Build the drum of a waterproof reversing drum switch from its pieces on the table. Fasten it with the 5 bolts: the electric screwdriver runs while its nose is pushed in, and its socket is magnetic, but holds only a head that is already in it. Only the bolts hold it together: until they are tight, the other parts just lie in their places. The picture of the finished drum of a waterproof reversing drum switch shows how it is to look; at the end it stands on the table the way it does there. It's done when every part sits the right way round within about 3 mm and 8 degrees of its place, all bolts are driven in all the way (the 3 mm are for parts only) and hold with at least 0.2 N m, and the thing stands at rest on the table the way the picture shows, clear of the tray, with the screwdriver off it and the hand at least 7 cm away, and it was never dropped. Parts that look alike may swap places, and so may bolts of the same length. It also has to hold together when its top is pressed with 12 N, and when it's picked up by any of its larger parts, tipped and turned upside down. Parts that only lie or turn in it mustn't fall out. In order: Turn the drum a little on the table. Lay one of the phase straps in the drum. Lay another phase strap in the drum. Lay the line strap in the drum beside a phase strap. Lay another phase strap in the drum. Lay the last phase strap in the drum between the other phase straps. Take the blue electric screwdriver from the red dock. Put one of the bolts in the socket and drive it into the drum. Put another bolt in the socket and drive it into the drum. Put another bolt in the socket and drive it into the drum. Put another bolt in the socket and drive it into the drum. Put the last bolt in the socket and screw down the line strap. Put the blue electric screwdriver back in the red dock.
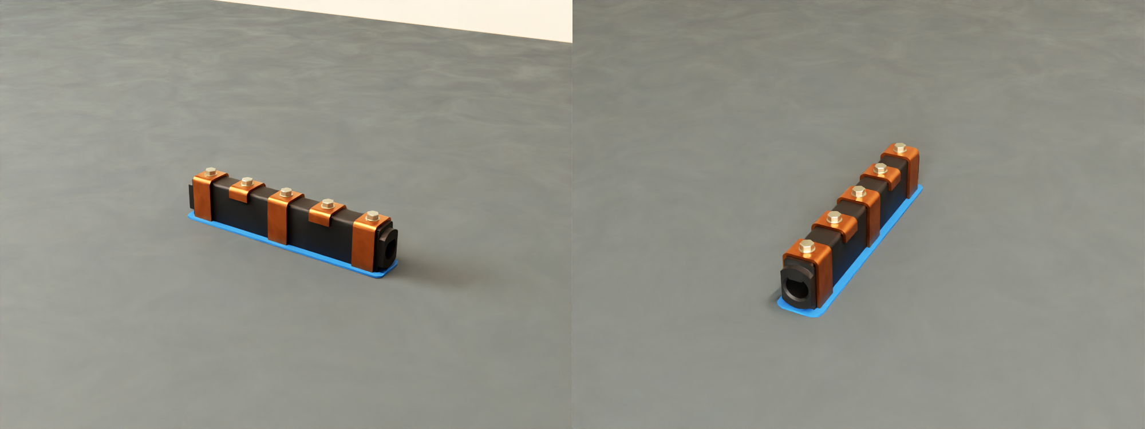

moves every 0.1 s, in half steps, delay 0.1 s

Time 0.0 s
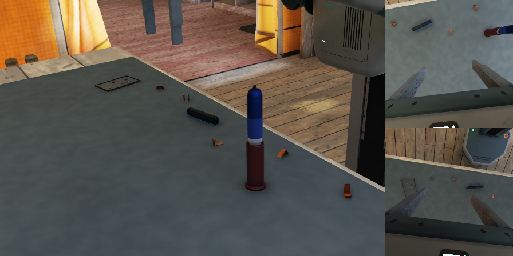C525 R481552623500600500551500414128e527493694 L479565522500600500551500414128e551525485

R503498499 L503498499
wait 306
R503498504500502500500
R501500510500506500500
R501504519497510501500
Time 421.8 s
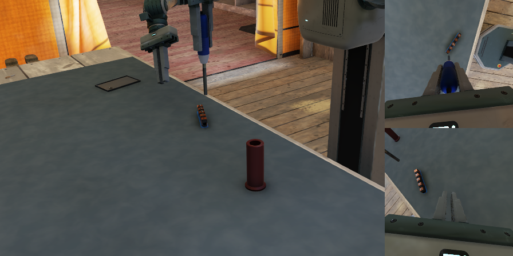C525 R466622610506581442418538544011e484567731 L501583560500600500566500575033e573531515

R393502592536552476500
R393504592537554479500e487468470
R394508590537554482500
R395510588538556484500
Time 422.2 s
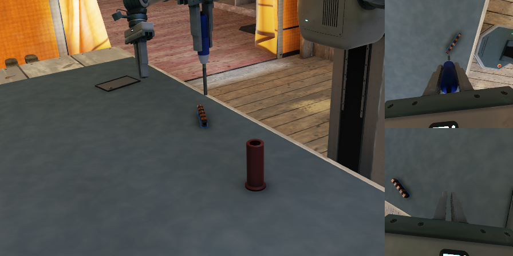C525 R448623625505591458442537573011e483562729 L501583560500600500566500575033e573531515

R396514586537558486500
R397518587537558491500
R398524586536558492500
R401526580536556497500
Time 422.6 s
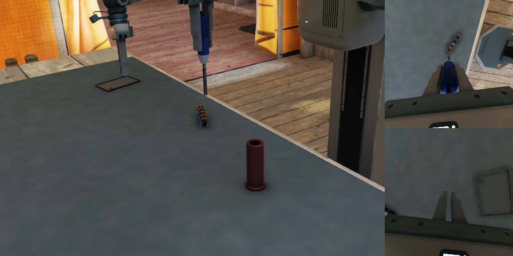C525 R430625640504597477473523593011e481558722 L501583560500600500566500575033e573531515

R414532569532552499500
R433536555527542501500
R457538538520532504500
R476532523514520503500
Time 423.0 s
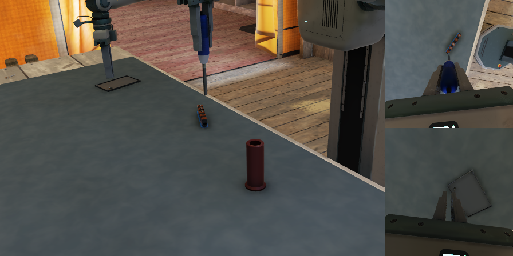C525 R414630651502600494503506600011e478558711 L501583560500600500566500575033e573531515

R490520510509510505500
hold
hold
hold
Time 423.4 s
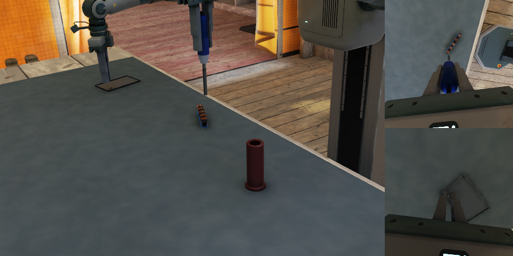C525 R411635654501600500512500599011e478559707 L501583560500600500566500575033e573531515

hold
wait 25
R504502500
R504512500
R506520501
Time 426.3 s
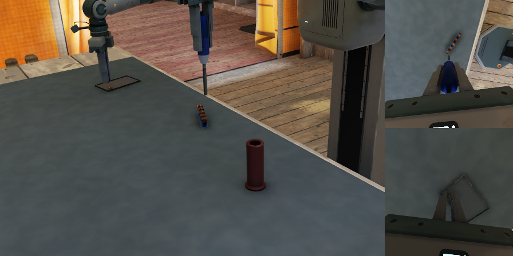C525 R411635654500600500512500599011e478560708 L501583560500600500566500575033e573531515

R506524501
R506524501
R504518500
R503512499500502500500
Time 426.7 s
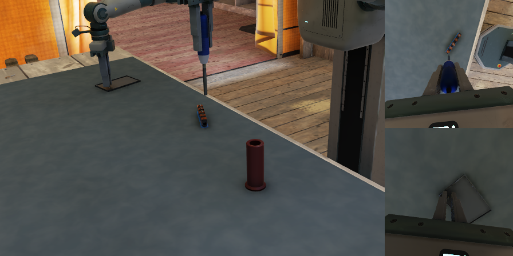C525 R411639654500600500512500599011e478561708 L501583560500600500566500575033e573531515

hold
hold
hold
hold
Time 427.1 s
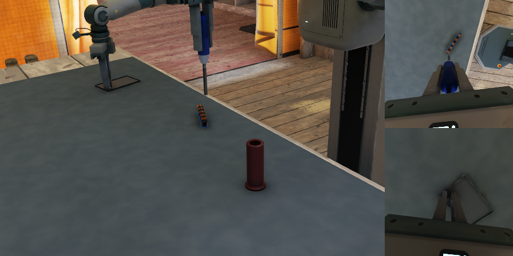C525 R411641654500600500513500599011e478562707 L502583560500600500566500575033e573531515

hold
R503500499500500500489
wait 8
R504494502
R503488504
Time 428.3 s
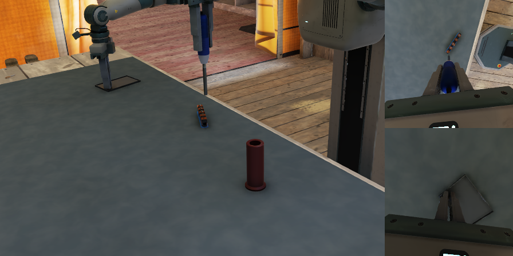C525 R411641654500600500513500599006e478562707 L501583560500600500566500575033e573532515

R499486513
R497486526500498500500
R499496531
R499506527
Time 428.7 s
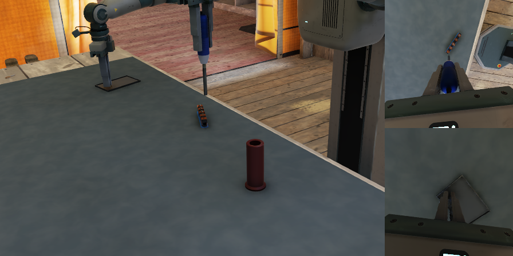C525 R410639658500600500512500599006e478562710 L502583560500600501566500575033e573531515

R500510516
R501506507
hold
hold
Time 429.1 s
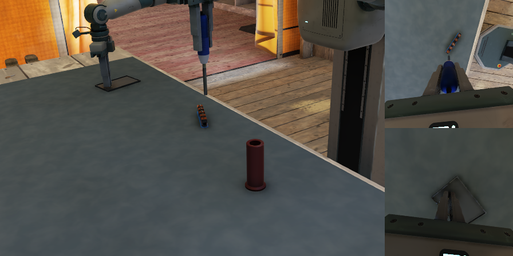C525 R410641660501600500512500599006e478562711 L501583560500600500566500575033e573531515

hold
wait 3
R504500500500500500515
R504500500500500500505
hold
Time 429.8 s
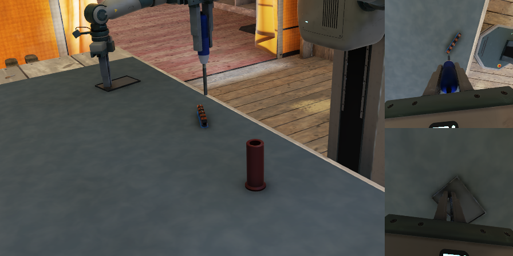C525 R410641660501600500512500599021e478562711 L501583560500600501566500575033e573532515

R503496499
R503494499
R503486499
R505478498
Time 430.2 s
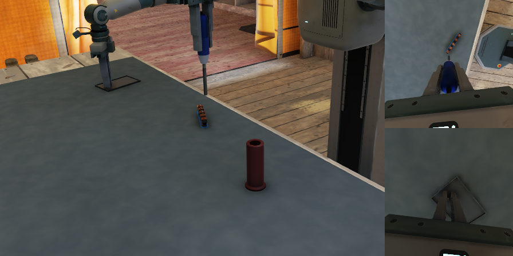C525 R410641660501600500512500599011e478563711 L501583560500600500566500575033e573531515

R514474499500500496500
R524476497499500490503
R534480496498500487500
R537486495498500487496
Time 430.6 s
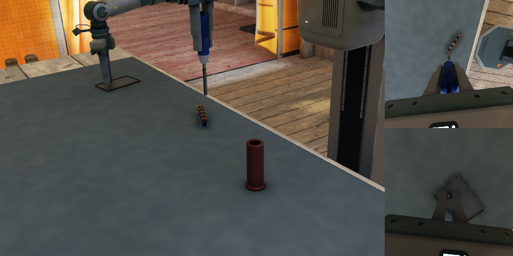C525 R412638660503600500512500599014e478561711 L501583560500600500566500575033e573531515

R529490498
R517494498500500496500
hold
hold
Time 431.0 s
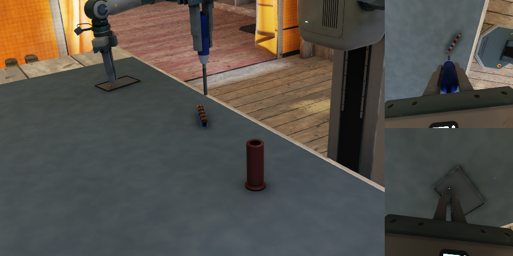C525 R416636659508600499512500599010e479561712 L501583560500600500566500575033e573531515

R504498500
hold
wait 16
R503500499
R503508499500498500500
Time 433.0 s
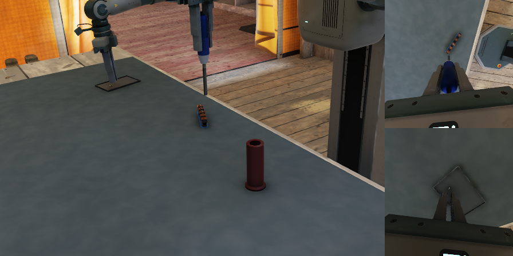C525 R416636659509600499512500599010e479561712 L501583560500600500566500575033e573532515

R503516499
R503520499
R503518499500498500500
R503514499e498504483
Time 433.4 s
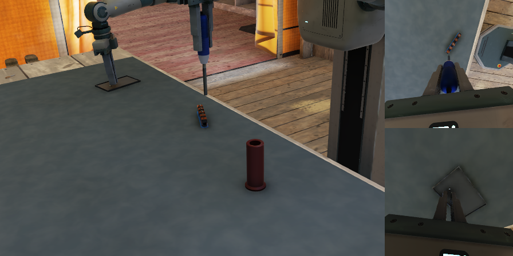C525 R416639659509600499511500599010e478562711 L501583560500600500566500575033e573532515

R503508499
hold
hold
hold
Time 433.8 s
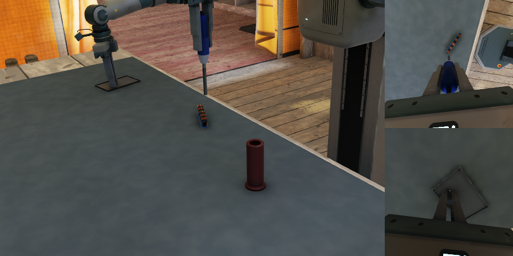C525 R416641659509600499511500599010e478562710 L501583560500600500566500575033e573530515

hold
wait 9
R504498500500500500490
hold
hold
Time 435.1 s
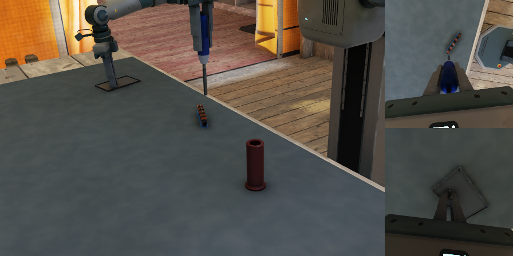C525 R416641659509600499511500599002e478562711 L501583560500600500566500575033e573530515

hold
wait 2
R503490499
R503476499
R506462494497496501500
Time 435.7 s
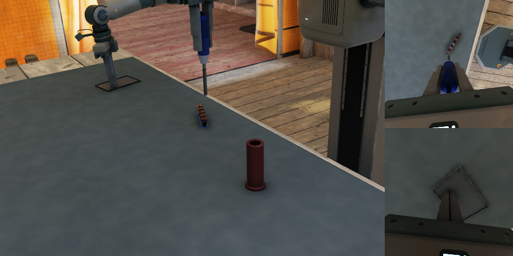C525 R416641659509600499511500599002e478562711 L501583560500600500566500575033e573530515

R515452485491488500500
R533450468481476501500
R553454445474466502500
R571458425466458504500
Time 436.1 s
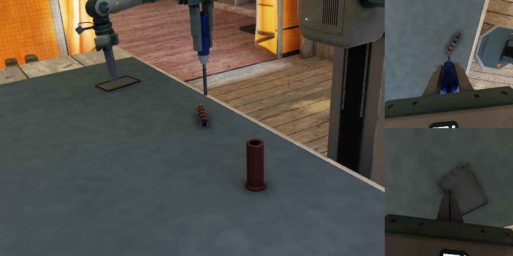C525 R419634656509599494502506600002e479560714 L501583560500600501566500575033e573530515

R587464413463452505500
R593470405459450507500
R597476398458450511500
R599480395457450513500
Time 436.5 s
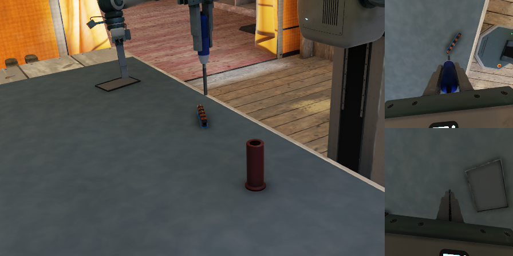C525 R433628642509597476475526593002e481560723 L502583560500600501566500575033e573530515

R600480393456450514500
R600482393455450519500e509528521
R598482392456452522500
R598486392456454526500
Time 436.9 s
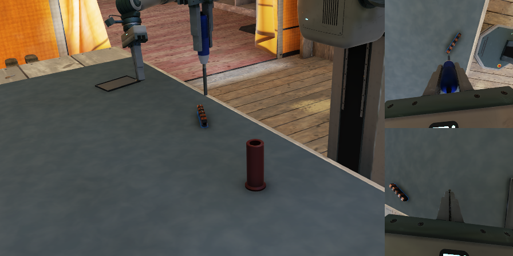C525 R449626624510589456447543573002e483564729 L501583560500600501566500575033e573531515

R598490392456456526500
R600494393456458531500
R599494395458460532500
R596494395456462535500
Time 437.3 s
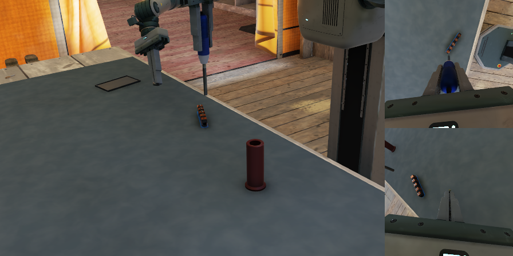C525 R465624607511578438424547546002e484570730 L501583560500600501566500575033e573531515

R593494396457464538500e502548476
R593496396457466538500
R592494395457468540500
R591496392459470541500
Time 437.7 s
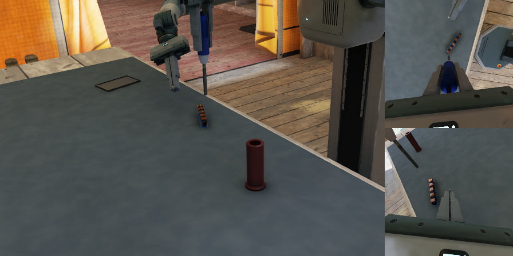C525 R480624590510562423408536517002e485578727 L501583560500600500566500575033e573530515

R585496391458474543500
R577496396461478542500
R565498406465482538500e510570437
R551498423471486532500
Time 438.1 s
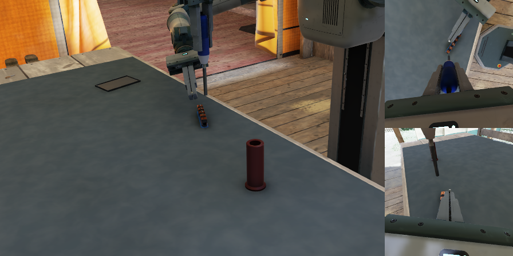C525 R494624572510545411401514496002e485589718 L501583560500600501566500575033e573530515

R534500441480490523500
R521502461487494516500
hold
hold
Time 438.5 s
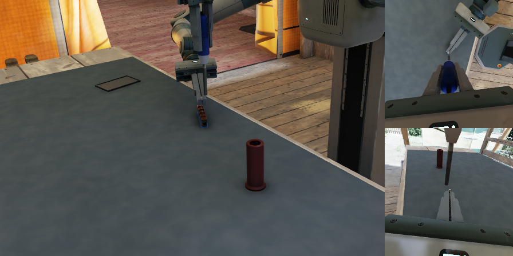C525 R499624562510536407401500490002e487598710 L502583560500600501566500575033e573530515

hold
R503496499
hold
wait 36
L498498504500488500500
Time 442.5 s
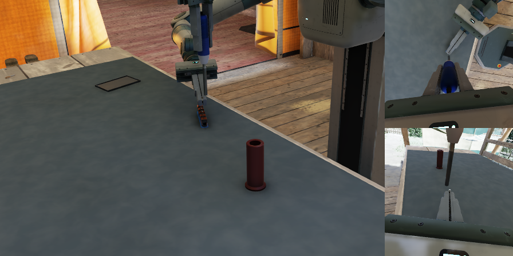C525 R500624562510536407401500490002e487599709 L502583560500600501566500575033e573530515

L492500507500474500500
L487502507500462500500
L487504507500458500500
L491504504499468502500
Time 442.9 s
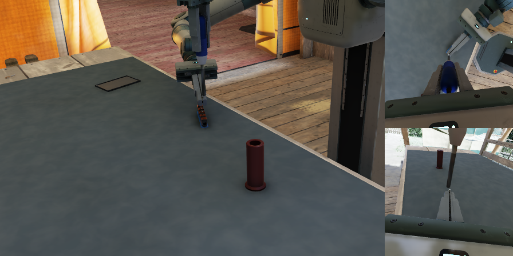C525 R500624562510536407401500490002e487599709 L500584560500600501554499584033e572530516

L496504503
L502502501
L502502501
L503500499
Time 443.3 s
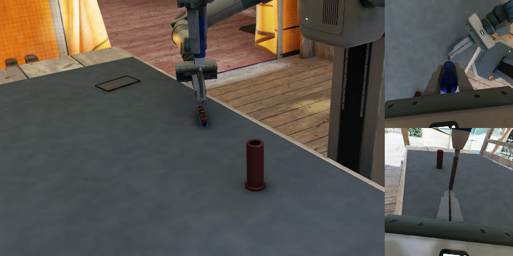C525 R500624562510536407401500490002e487599709 L499585561500600500545500589033e571530517

L502500496
L505498496
L506498497500498500500
L506498501500492500500
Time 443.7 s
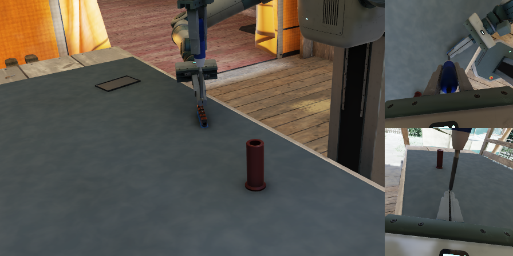C525 R500625562510536407401500490002e487599709 L499585560499600500545500589033e571531516

L505498503500482500500
L503498504500476500500
L501498503500474500500
L501500503500506500500
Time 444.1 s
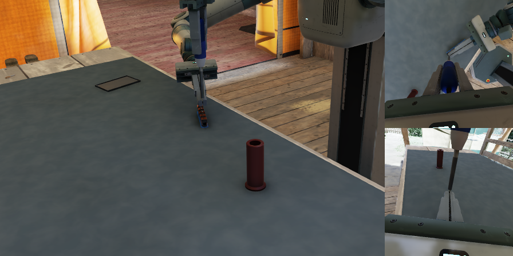C525 R500625562510536407401500490002e487599709 L499585561500600500534500594033e571530516

L503500499500548500500
L503502499500562500500
L503502499500544500500
L504502500500502500500
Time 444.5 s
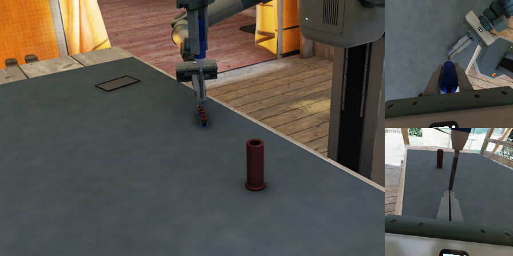C525 R500625562510536407401500490002e487599709 L499585561500600500554500584033e571531516

L504500500500466500500
R502494501497500501500 L504500502500458500500
L502500501500470500500
R502494501
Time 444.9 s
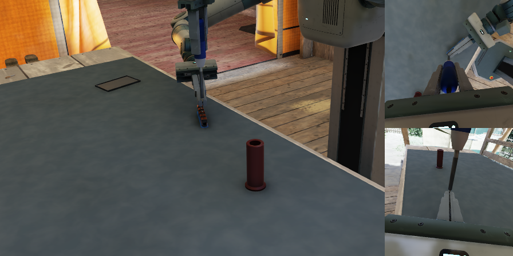C525 R500625562510536407401500490001e487599709 L499585561500600500542500591033e571531516

hold
L503500499
hold
hold
hold
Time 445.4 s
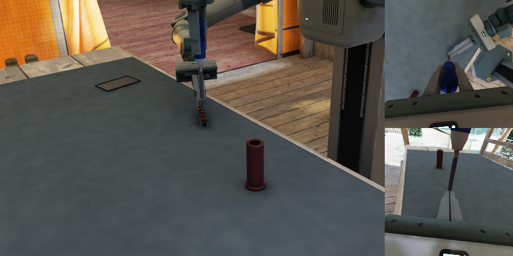C525 R499625562509536407401499490001e487599709 L499585561500600500540500592033e571531516

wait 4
L502498501500502500500
L502496501500508500500
L500496500500510500500
L501496498
